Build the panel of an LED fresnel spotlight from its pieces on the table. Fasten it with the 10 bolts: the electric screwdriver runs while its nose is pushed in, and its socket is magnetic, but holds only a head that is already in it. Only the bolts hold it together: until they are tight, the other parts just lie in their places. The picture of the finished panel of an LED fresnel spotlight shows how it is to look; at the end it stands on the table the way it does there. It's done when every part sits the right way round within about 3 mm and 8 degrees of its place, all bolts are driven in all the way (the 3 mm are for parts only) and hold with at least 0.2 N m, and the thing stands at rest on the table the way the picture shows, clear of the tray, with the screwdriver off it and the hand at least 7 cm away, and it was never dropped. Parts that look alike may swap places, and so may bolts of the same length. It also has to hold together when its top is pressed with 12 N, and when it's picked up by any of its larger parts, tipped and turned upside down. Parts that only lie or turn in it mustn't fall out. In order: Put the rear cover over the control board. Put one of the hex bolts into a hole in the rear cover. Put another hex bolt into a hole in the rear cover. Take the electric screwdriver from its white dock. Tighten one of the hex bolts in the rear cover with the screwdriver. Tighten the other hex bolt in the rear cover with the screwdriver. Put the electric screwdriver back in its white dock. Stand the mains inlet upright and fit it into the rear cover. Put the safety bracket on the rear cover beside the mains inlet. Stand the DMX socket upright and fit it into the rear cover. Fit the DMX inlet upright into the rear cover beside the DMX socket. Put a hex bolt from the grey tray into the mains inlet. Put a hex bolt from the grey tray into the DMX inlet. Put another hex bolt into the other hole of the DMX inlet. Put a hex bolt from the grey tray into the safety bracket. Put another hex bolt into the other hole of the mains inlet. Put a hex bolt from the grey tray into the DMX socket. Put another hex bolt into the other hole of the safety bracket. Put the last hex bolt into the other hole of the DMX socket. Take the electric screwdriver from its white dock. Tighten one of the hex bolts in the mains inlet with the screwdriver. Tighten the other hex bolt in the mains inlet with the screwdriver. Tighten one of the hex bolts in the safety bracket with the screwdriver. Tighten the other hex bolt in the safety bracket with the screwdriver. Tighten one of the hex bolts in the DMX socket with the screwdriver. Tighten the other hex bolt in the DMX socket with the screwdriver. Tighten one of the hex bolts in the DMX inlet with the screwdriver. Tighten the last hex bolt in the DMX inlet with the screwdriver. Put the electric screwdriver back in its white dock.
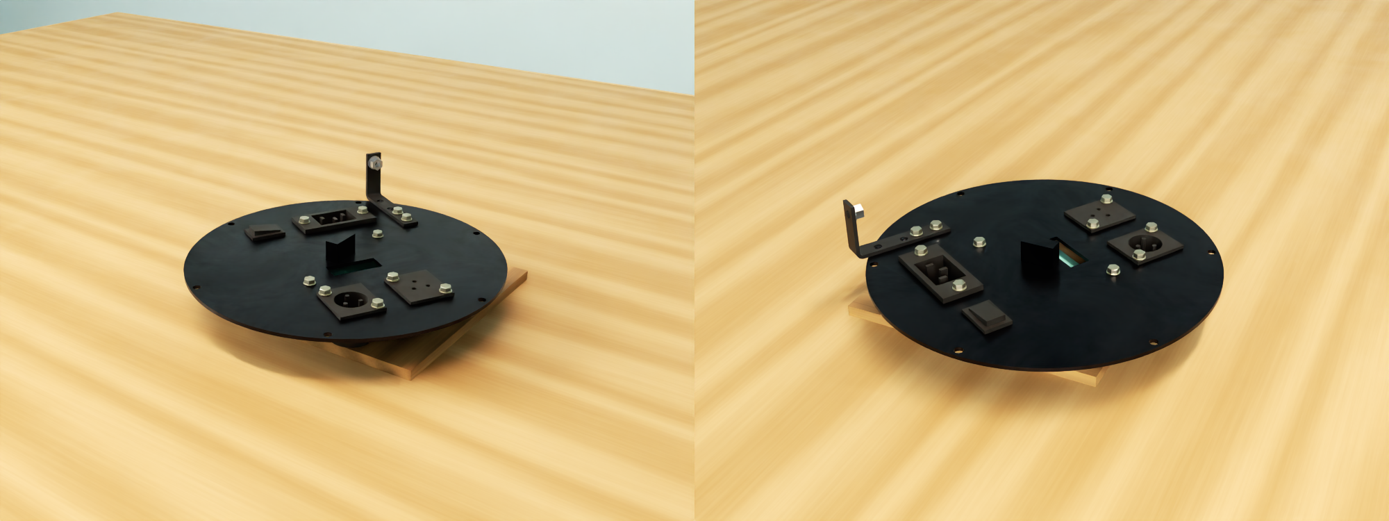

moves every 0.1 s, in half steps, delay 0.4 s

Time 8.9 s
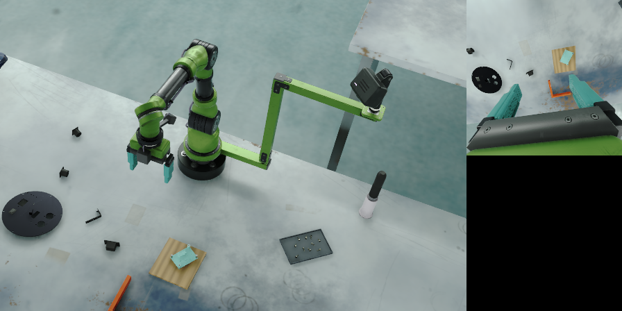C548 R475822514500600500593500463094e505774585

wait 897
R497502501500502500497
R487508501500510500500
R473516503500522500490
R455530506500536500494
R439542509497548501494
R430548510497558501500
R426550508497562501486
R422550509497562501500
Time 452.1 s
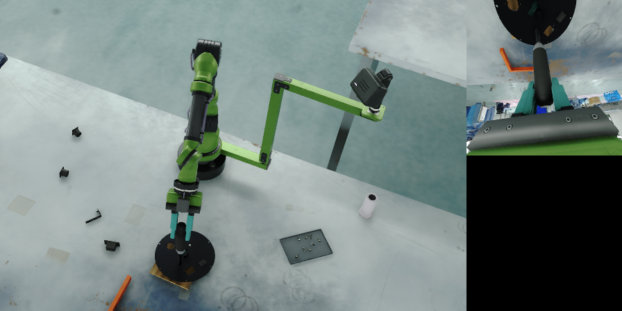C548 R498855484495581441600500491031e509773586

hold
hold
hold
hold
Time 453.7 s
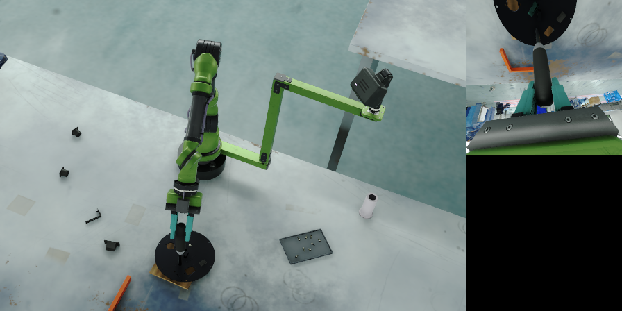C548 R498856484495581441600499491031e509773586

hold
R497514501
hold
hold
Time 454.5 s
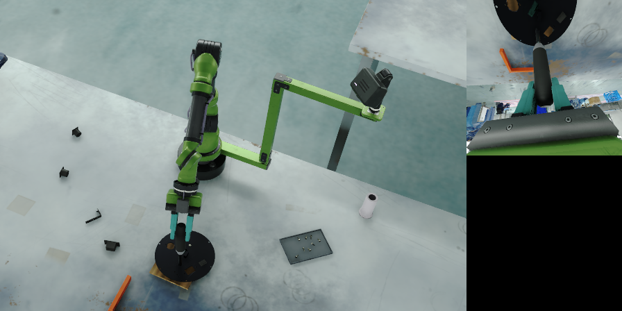C548 R497856484495581441600499491031e509773586

hold
hold
hold
hold
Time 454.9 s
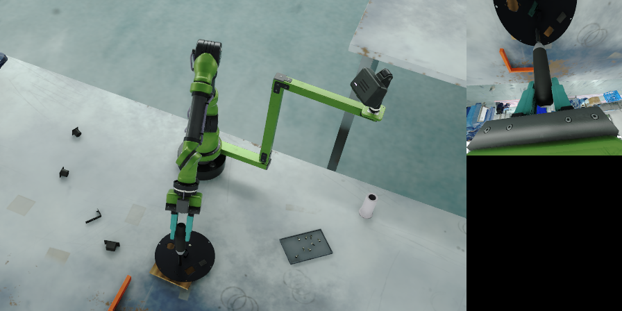C548 R498856484495581441600499491031e509773586

hold
hold
hold
hold
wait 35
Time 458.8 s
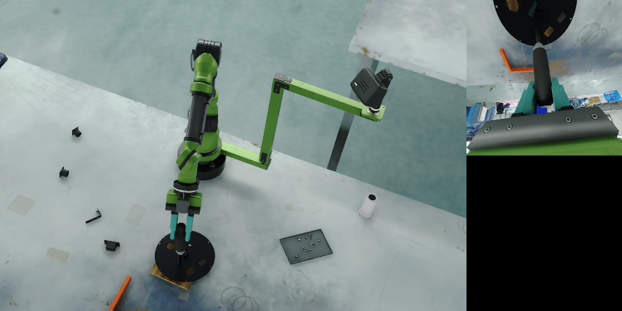C548 R497856484495581441600499491031e509773586

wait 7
R500512500
R500510500
R500506500
R498500499
R500498500
R506500500500500504500
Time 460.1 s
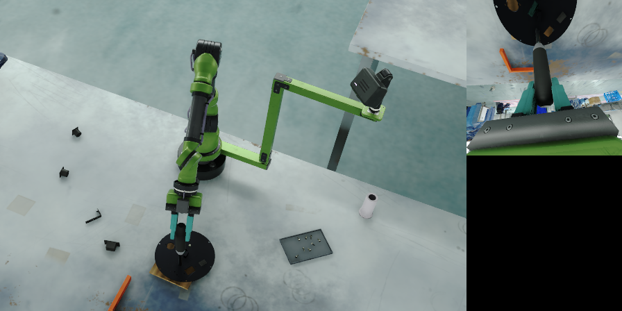C548 R498856484495581441600500491031e509773586

R515502499502500511500
R524502499502500518500
R530504499502500522500
R539506498504500527500
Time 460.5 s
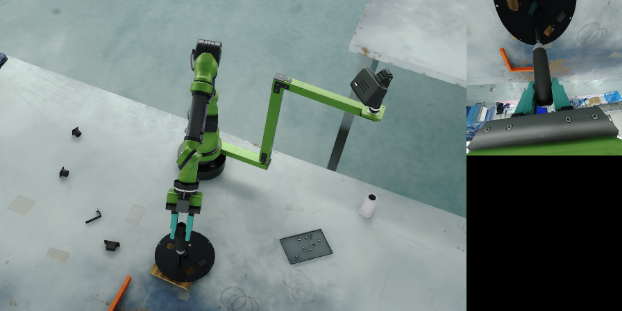C548 R498855484495581441600500491031e509773586

R544510498505500532500
R544512498505500532500
R542512497504500529500e517508466
R537512497503500527500
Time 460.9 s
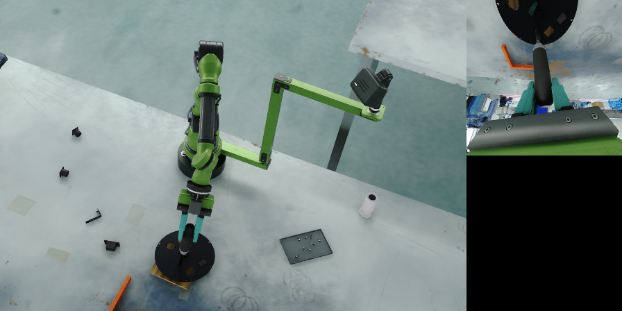C548 R504856483483580442599514491031e511773586

R529508498501500520500
R520500499501500513500
R507492498501500503500
R494482500500500494500
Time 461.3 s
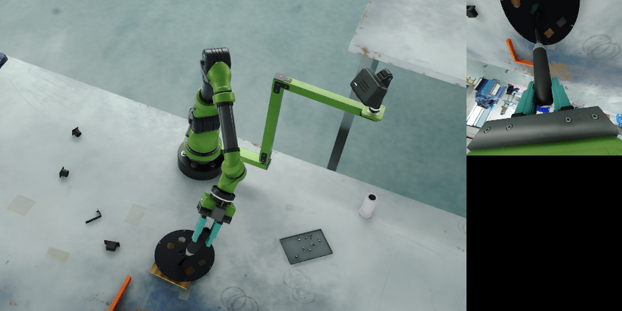C548 R513858483464575444592538491031e515775580

R487472499499498491500
R492466499
R504466501502498501500
R519470505506494502500
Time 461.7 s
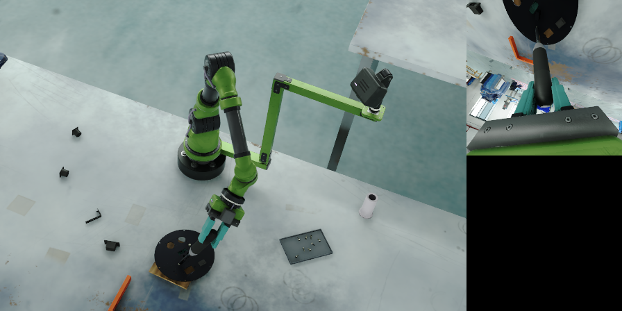C548 R516858483459573445590543491031e518776576

R539476509513486501500
R558484511519478501500
R572490513523474502500
R575494516525472503500
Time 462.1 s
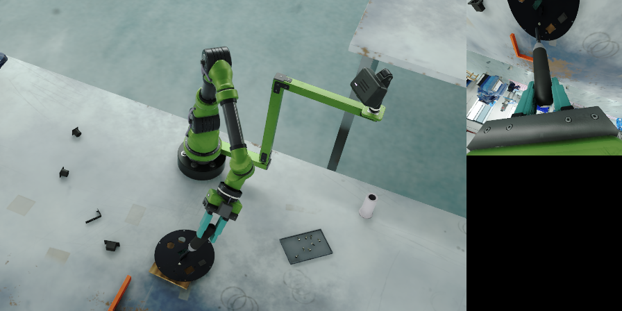C548 R515852483462574445591541492031e515775581

R576494519525470503500
R578494521523470502500
R579494522522470500500
R578494521520468497500
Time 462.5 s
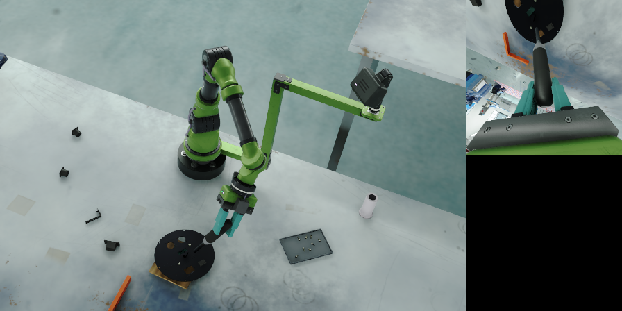C548 R528848485470582451590541514031e516775581

R579492524520468497500
R577492528520468499500
R577492529518468498500
R577492528517468496500
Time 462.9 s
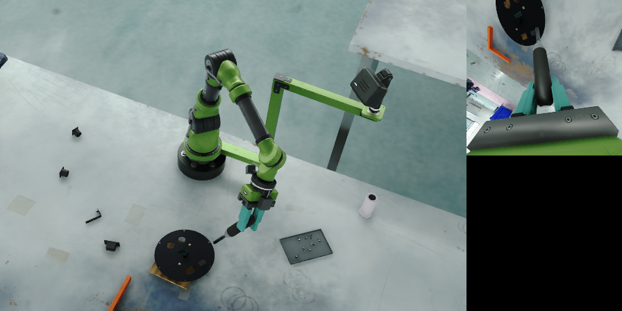C548 R543847489478589459585538537031e519775578

R578492530517468494500
R578492532517466496500
R575494533517466496500
R577492534516466493500
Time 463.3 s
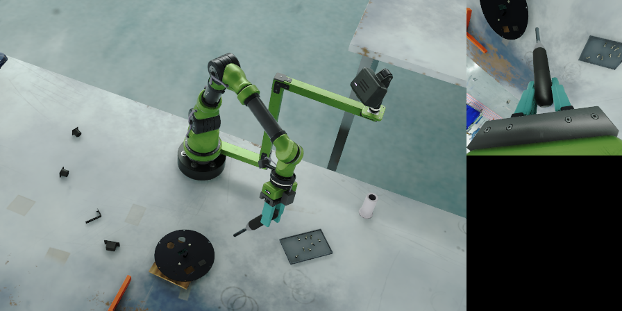C548 R562846496490595469572528564031e521777575

R576490536514466491500
R577490538512466490500
R577492538512468490500
R577492540512468490500
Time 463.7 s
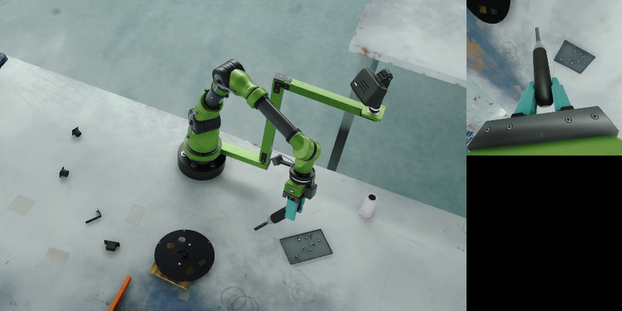C548 R579845503500598481554516582031e525779570

R576490542511466489500
R575490544509466486500
R575490546508466486500
R573490545508466486500
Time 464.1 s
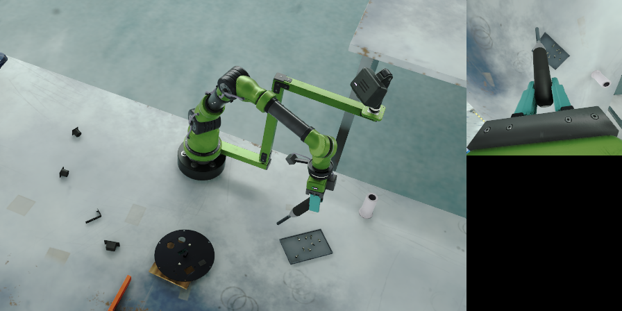C548 R596843511511599492533504594031e529781566

R572490547508468486500
R573490549508468484500
R571488549506468483500e523522479
R571488551505468482500
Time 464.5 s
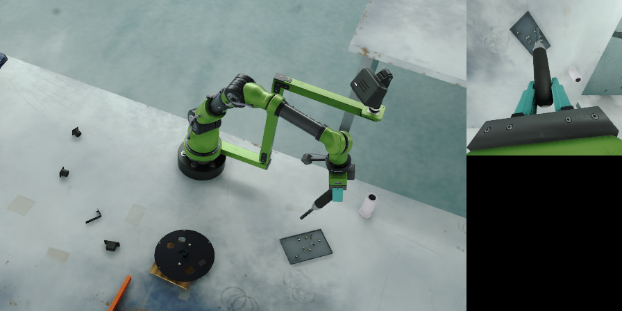C548 R610841519521598501511497599031e534785562

R569488550503468482500
R567488554503468480500e526526482
R567488556504468478500
R567486556504470478500e527532480
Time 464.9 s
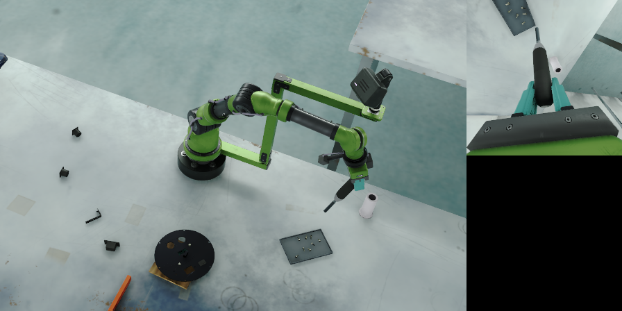C548 R627839531531594514482491598031e540790559

R566488557502472479500
R560490551502474479500e532534489
R548494542502478484500
R527506525502488490500
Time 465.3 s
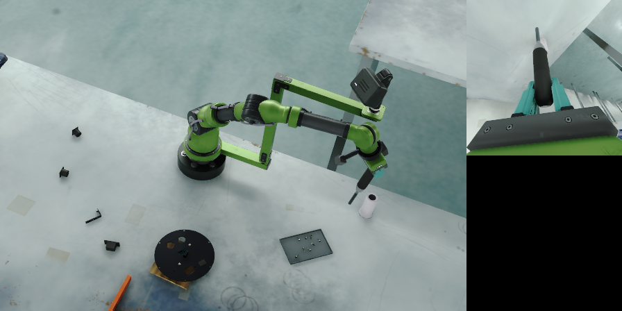C548 R642837543540588525458493591031e546795555

R510512512500494496500
hold
R500502500
hold
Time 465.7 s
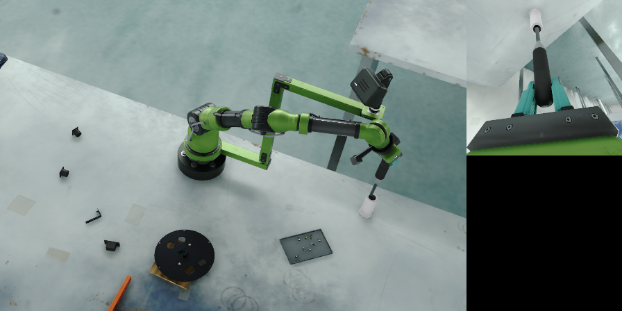C548 R654835553547582534442499582031e553802553

hold
hold
hold
hold
hold
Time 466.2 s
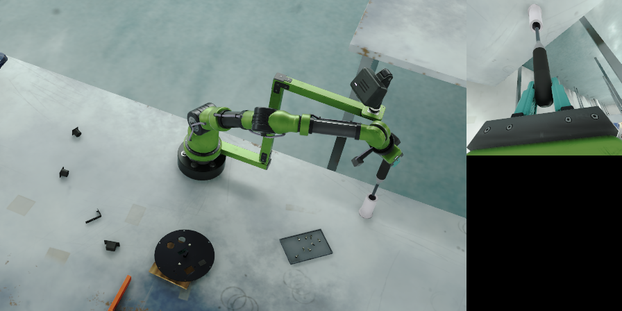C548 R654837554547581534441500581031e553803553

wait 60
R500508500
R500522500501500498500
R500538500
R500550500
R500558500
R498562499
R498554499
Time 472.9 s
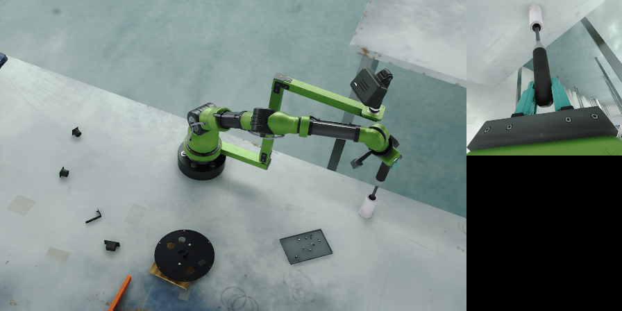C548 R655841554548581534442500581031e552803552

R500542500
R500528500
R500520500
R498514499e499510491
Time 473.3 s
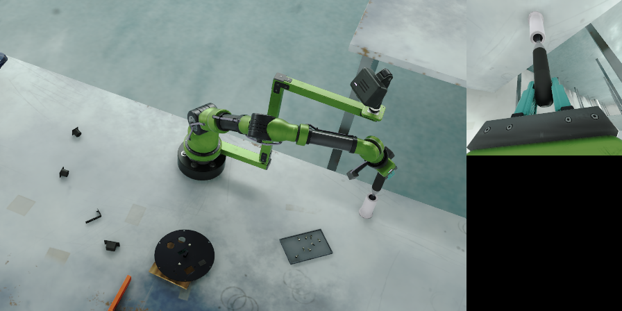C548 R655852554548581534441500581031e551805548

R498512499
hold
R500502500
hold
